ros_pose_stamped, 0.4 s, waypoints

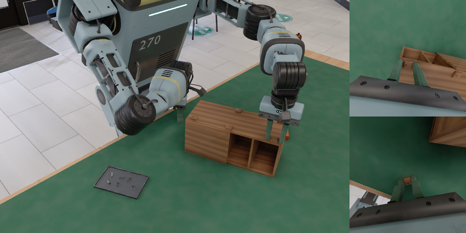R 206 4 12, 0 0 -100, 65 -76 0, 20. L 612 -1 150, 0 0 -100, -93 -36 0, 29. Base. Camera 945 -726 752, -59 56 -58, 69 72 -1
right_pose: {position: {x: 0.2058, y: 0.0043, z: 0.0121}, orientation: {x: -0.937, y: -0.349, z: -0.002, w: 0.001}}
right_gripper: {position: 0.0202}
left_pose: {position: {x: 0.6120, y: -0.0006, z: 0.1496}, orientation: {x: -0.823, y: 0.568, z: -0.001, w: 0.001}}
left_gripper: {position: 0.0290}
base: {forward: 0.0000, left: 0.0000, turn_left: 0.000}

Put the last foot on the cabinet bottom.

right_pose: {position: {x: 0.2051, y: 0.0035, z: 0.0221}, orientation: {x: -0.935, y: -0.356, z: -0.001, w: 0.002}}
right_gripper: {position: 0.0102}
left_pose: {position: {x: 0.6109, y: 0.0013, z: 0.1586}, orientation: {x: -0.827, y: 0.563, z: -0.003, w: 0.001}}
left_gripper: {position: 0.0292}
base: {forward: -0.0006, left: 0.0009, turn_left: 0.000}
